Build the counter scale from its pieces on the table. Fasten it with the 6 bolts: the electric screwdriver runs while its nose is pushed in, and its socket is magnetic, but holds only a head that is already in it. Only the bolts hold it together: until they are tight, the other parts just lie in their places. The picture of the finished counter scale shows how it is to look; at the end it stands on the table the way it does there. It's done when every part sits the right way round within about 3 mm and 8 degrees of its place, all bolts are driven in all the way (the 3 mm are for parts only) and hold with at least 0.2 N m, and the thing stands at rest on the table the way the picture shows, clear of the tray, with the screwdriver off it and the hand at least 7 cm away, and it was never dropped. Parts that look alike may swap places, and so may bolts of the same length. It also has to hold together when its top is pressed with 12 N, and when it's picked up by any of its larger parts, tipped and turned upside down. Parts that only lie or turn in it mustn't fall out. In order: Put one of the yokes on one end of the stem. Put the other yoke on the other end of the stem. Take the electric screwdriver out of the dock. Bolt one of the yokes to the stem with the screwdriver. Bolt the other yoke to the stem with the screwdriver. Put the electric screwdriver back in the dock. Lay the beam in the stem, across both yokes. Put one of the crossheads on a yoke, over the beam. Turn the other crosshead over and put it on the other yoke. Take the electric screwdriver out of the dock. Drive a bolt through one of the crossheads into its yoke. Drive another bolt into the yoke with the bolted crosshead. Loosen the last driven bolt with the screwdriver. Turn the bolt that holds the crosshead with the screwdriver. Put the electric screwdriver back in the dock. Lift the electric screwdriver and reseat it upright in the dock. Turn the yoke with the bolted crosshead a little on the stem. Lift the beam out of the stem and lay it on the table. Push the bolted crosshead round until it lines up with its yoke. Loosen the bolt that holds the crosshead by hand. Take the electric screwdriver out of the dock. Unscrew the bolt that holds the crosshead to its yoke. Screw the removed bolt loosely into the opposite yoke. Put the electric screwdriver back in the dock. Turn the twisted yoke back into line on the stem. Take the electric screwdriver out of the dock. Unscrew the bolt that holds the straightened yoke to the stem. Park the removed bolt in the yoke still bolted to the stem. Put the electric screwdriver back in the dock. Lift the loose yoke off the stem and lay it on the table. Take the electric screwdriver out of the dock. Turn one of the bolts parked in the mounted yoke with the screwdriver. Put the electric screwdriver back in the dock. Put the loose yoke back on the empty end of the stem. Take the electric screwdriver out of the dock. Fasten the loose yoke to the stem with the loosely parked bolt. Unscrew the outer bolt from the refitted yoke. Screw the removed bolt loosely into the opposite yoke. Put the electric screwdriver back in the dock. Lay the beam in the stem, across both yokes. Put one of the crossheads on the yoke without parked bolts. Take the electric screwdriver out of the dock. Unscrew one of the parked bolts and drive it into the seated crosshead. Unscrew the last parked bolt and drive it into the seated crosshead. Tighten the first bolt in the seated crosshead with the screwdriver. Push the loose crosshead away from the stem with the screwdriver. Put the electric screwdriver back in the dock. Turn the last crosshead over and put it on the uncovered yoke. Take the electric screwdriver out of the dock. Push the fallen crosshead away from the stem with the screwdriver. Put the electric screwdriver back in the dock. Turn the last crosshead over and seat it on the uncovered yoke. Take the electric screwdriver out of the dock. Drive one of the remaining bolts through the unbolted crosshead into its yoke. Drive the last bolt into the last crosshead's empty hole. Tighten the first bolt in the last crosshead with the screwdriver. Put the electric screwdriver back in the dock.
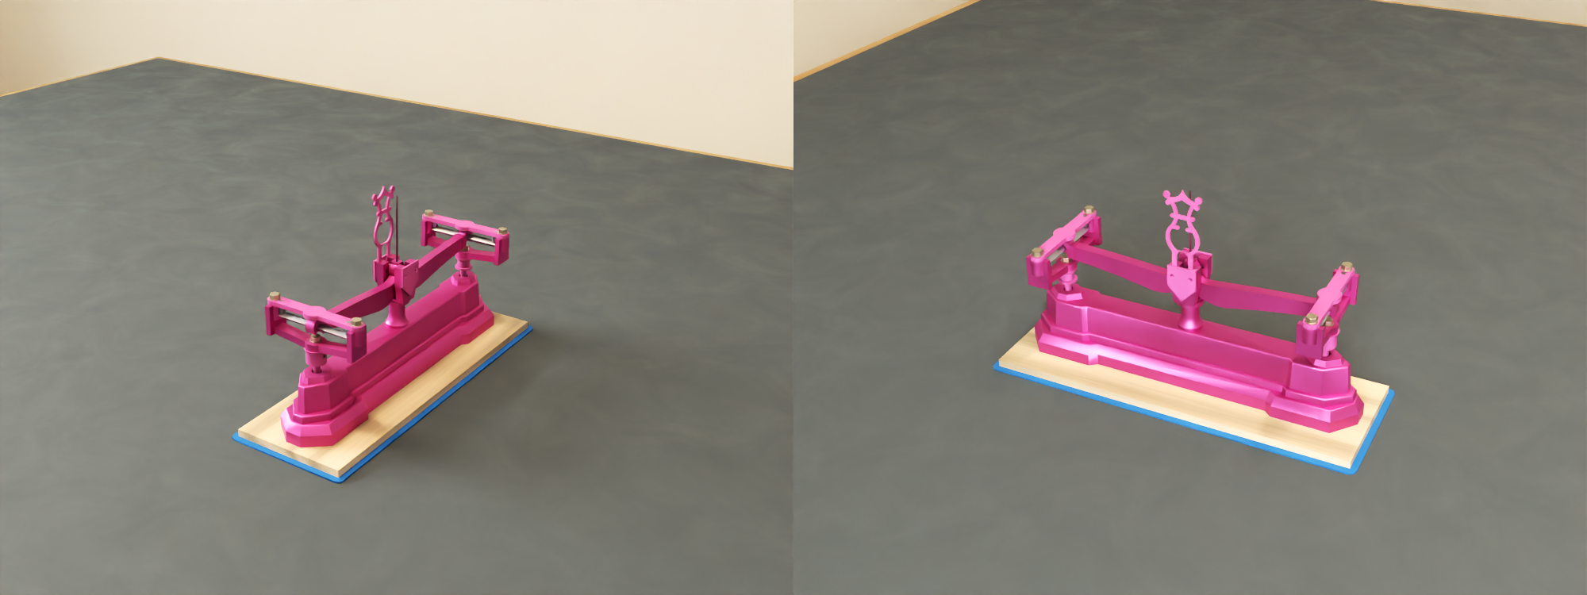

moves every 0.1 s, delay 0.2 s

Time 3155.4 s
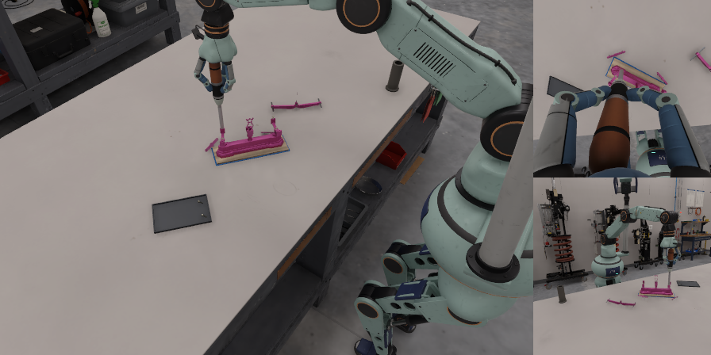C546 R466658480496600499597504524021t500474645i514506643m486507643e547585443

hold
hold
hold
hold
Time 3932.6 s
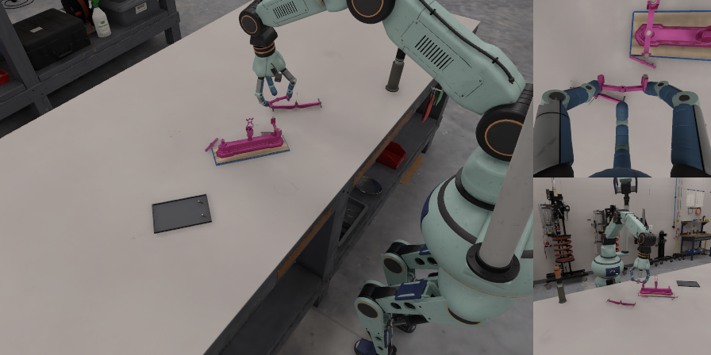C546 R503685507520598503404520519045t500459646i534523646m492505640e554588457

R501507497
R501506497
R501505497
R500504498
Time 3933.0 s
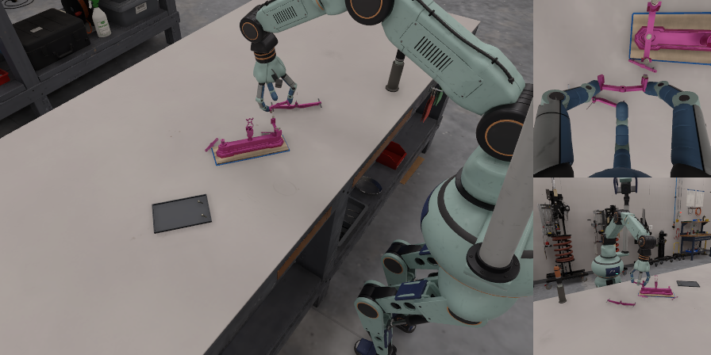C546 R504688506520598503404519519045t500459646i534523646m492505640e554588457

R500502498
R500501499
hold
hold
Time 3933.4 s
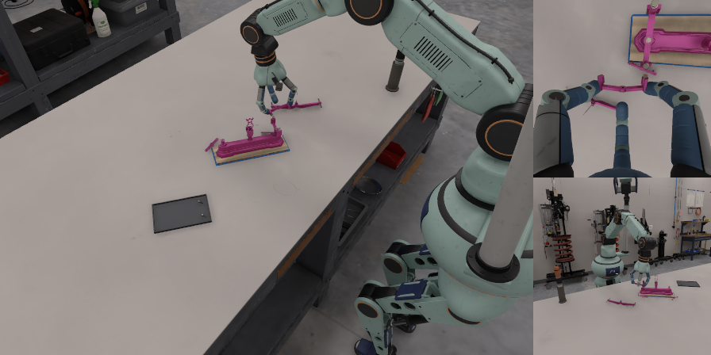C546 R504689505520598503404519519045t500459646i534523646m492505640e553588457

hold
hold
hold
hold
hold
hold
Ri482477492
hold
hold
hold
hold
hold
hold
hold
hold
hold
hold
hold
Rt500518495
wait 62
R500500499500500499500
R501500498
R501501497501499498500
hold
R500501498500500499500
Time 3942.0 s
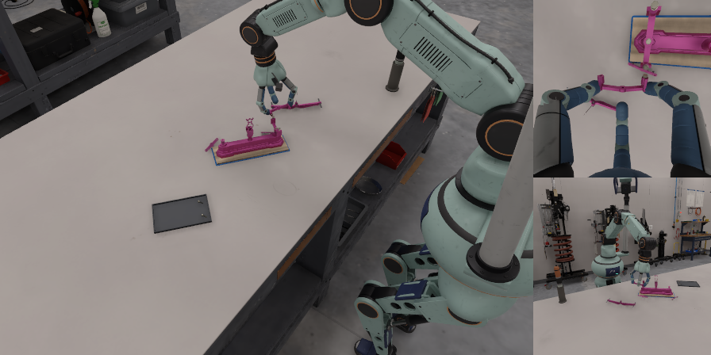C546 R504689504521598503404520519045t500459646i534523646m492505640e553588456

R501501499500501499500
hold
R500500500i483477491
hold
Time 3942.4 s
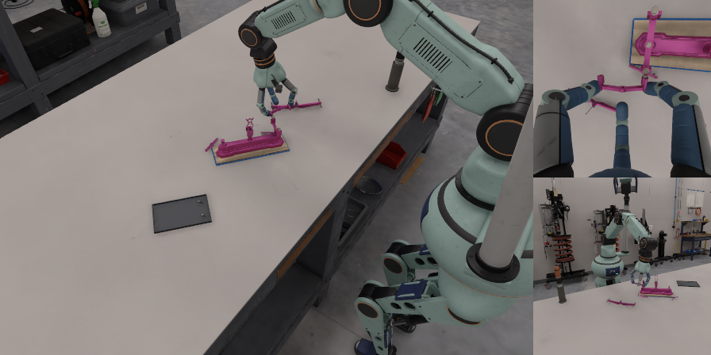C546 R505690504523597504404522519045t500459646i534523646m492505640e552588456

hold
hold
hold
hold
hold
Ri483477492
hold
hold
hold
hold
hold
hold
hold
hold
hold
hold
hold
hold
hold
hold
hold
hold
hold
hold
hold
Ri484477492
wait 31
R500499499
Ri484476492
hold
hold
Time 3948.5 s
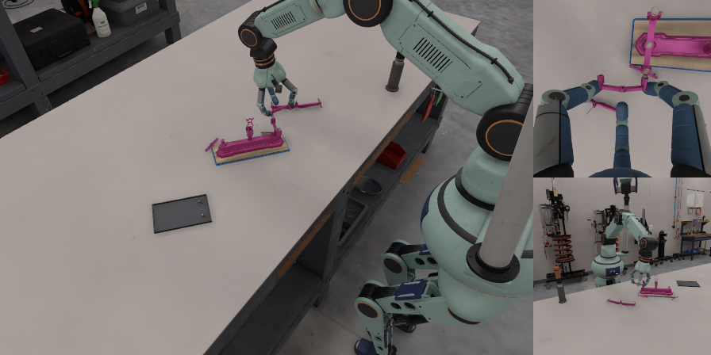C546 R505690503523597504404522519045t500459646i533522646m492505640e552588456

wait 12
R500499499
hold
hold
hold
hold
Rt499518496
Rt499518496
hold
Rt499519495
Rt499519495
Rt499519495
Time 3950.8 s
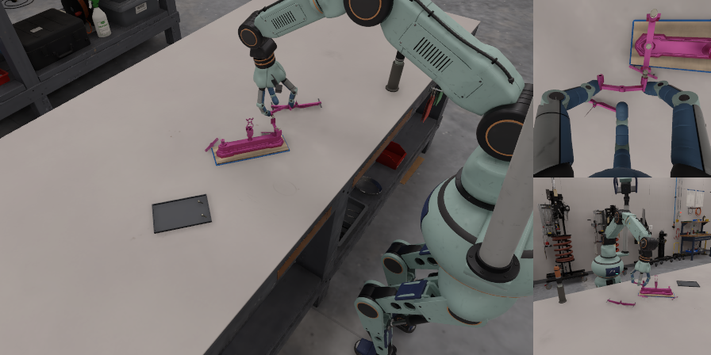C546 R505689503523597504404522519045t500459647i534522646m492505640e553588456

Rt499519495
Rt499519495
Rt499519495
Rt499519495
Rt499519495
Rt499519495
R501500499t499519495
Rt499519495
Rt499519495
R500500499t499519495
Rt499519495
Rt499519495
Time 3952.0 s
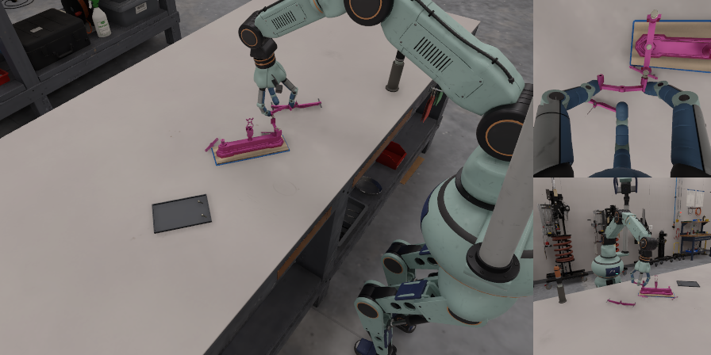C546 R505689503523597504404522519045t500459647i533522646m492505640e553587456

Rt499519495
Rt499519495
Rt499519495
Rt499519495
Rt499519495
Rt499519495i485477492
Rt499519495
Rt499519495
